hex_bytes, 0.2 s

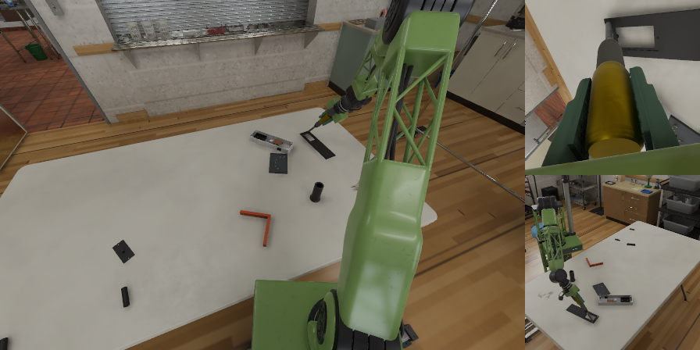R 324 604 943, -39 81 43, 39 58 -72, 34. Base. Head 2 48. Camera 747, 0 74 67, 100 0 0

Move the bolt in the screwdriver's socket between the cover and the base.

80280B7F9800800800FFF800800800800800
